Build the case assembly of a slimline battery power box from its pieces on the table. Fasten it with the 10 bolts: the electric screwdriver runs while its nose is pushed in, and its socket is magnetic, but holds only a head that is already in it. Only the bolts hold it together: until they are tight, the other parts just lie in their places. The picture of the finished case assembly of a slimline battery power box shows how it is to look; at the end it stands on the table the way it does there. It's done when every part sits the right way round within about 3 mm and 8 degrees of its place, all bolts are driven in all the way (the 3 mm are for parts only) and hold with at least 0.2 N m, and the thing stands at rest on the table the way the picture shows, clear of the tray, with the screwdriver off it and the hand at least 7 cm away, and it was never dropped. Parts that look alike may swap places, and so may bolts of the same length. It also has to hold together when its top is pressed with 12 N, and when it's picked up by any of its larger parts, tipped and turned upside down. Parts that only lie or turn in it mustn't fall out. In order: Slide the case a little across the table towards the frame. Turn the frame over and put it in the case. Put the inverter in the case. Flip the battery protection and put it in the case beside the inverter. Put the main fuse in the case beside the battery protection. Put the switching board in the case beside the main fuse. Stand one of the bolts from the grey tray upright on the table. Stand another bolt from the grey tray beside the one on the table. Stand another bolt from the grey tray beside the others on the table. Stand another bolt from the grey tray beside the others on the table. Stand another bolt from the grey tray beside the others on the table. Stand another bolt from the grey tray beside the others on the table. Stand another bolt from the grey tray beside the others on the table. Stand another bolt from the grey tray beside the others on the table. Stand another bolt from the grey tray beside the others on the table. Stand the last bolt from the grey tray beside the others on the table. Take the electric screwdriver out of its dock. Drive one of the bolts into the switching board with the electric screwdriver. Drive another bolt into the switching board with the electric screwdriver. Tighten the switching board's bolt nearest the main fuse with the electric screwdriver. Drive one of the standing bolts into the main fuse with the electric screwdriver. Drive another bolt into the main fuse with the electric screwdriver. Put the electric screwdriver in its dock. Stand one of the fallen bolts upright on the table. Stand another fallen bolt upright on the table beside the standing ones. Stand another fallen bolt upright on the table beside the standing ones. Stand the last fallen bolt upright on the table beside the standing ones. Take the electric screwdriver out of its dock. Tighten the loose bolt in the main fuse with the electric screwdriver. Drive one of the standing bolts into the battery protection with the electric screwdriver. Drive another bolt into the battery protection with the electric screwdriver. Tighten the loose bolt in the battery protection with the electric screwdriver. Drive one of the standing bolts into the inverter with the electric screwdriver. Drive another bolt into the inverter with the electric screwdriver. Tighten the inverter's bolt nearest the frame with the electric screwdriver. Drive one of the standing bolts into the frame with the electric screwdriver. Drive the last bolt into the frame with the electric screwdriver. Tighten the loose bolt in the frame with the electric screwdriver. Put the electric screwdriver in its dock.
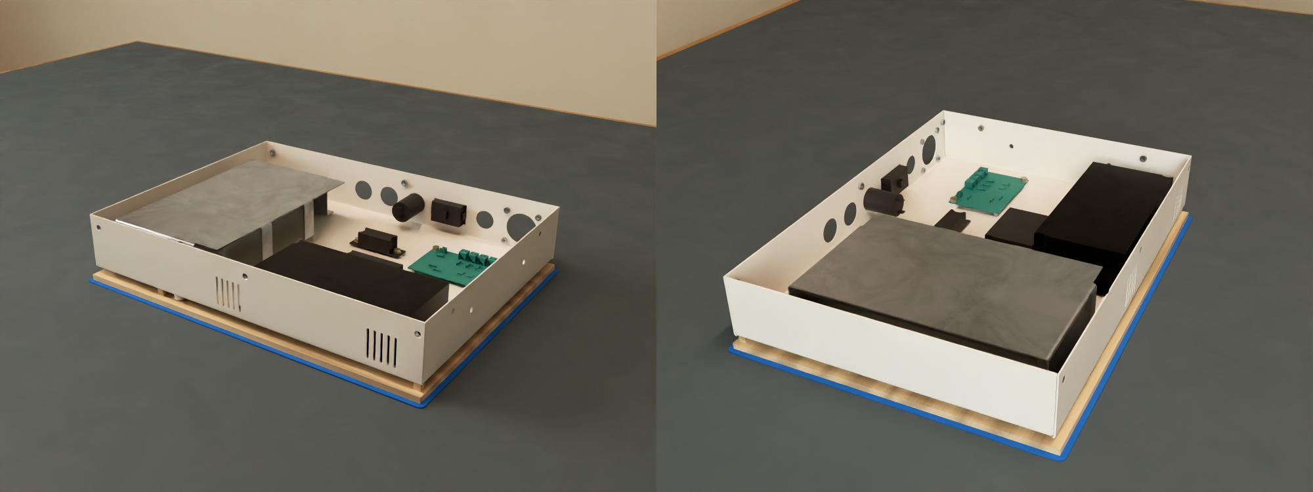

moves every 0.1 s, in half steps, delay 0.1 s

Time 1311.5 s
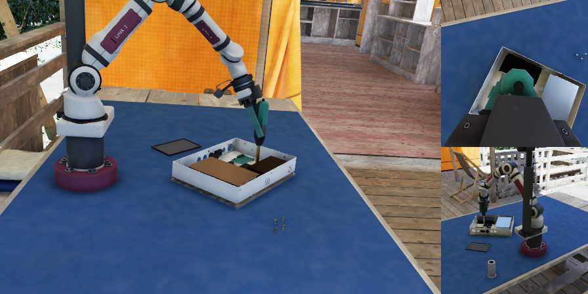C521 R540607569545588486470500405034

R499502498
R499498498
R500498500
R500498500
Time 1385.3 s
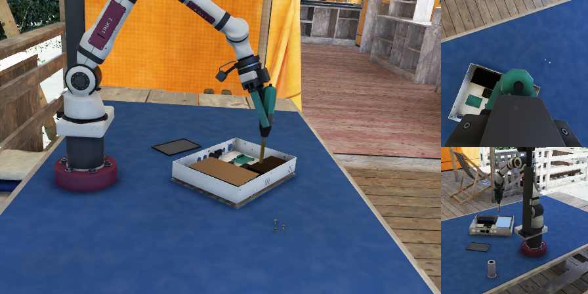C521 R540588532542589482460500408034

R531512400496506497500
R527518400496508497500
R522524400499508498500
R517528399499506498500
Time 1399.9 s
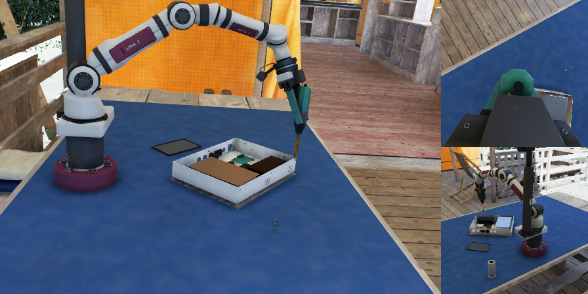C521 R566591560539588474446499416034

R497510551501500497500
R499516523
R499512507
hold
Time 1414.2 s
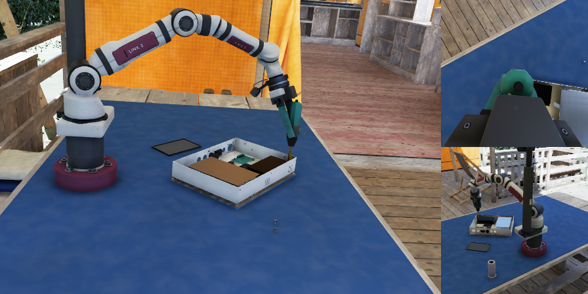C521 R564606569540588475446500416034

hold
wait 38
R502502499
R502504499
R500506500
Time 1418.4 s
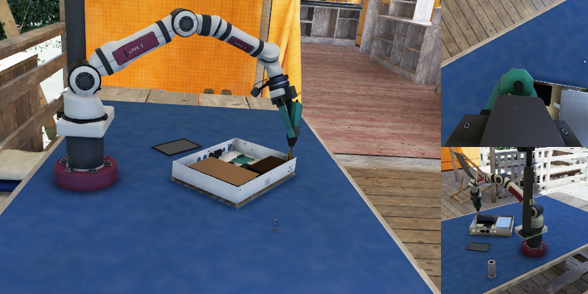C521 R564606569540588474446500416034

hold
hold
R500504500
R500506500
hold
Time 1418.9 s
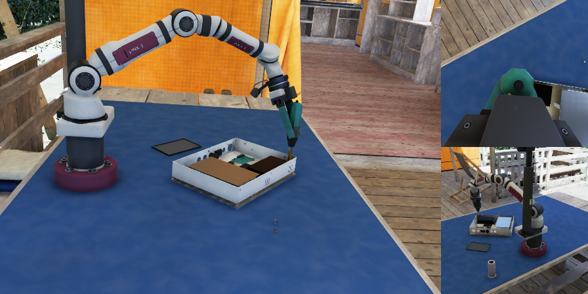C521 R564606569540588474446500416034

R499506498
hold
hold
hold
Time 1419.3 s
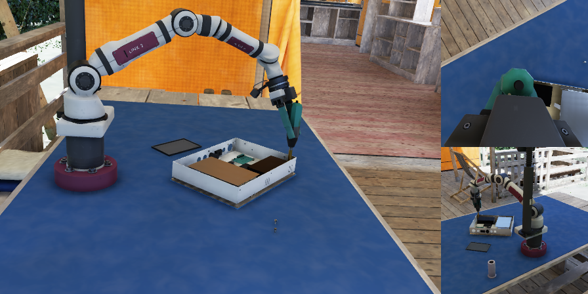C521 R564606569540588474446500416034

hold
hold
hold
R500502500
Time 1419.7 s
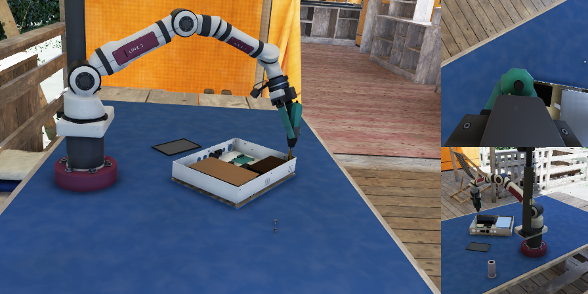C521 R564606569540588474446500416034

R498498501
R498498501
hold
hold
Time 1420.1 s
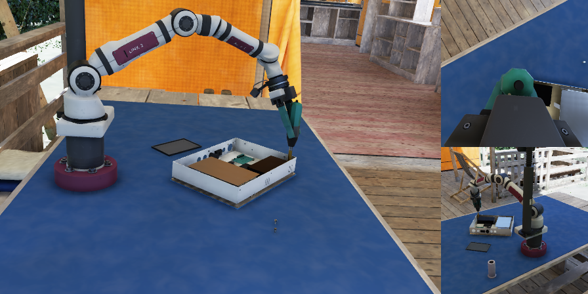C521 R564606569540588474446500416034

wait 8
R499504498
R499506498
hold
hold
R500506500
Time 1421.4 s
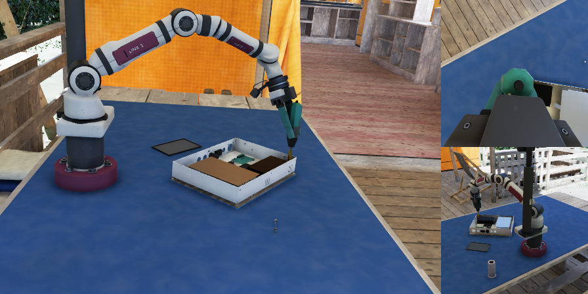C521 R564606569540588474446500416034

hold
hold
hold
hold
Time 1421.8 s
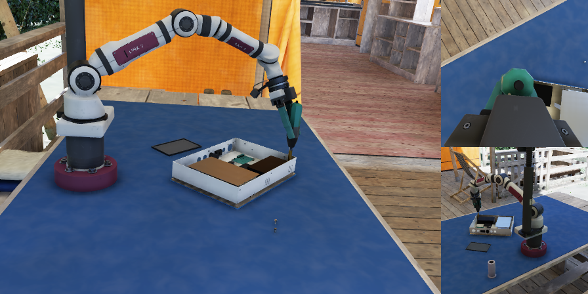C521 R564607569540588474446500416034

hold
hold
hold
hold
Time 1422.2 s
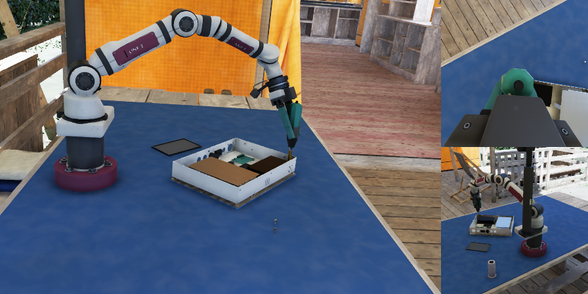C521 R564607569540588474446500416034

hold
hold
hold
R499504498
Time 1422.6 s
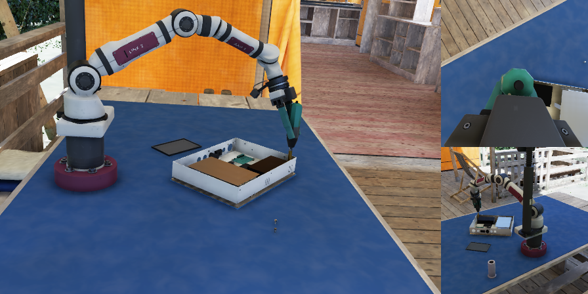C521 R564607569540588474446500416034

hold
hold
R500504500
hold
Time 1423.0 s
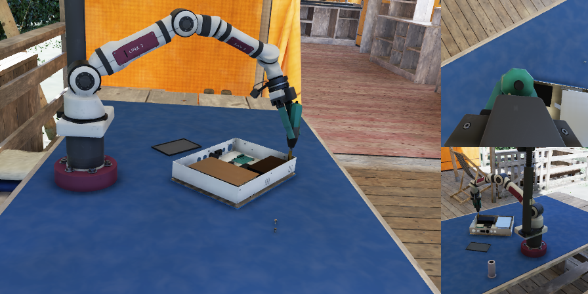C521 R564607569540588474446500416034

hold
R499506498
hold
hold
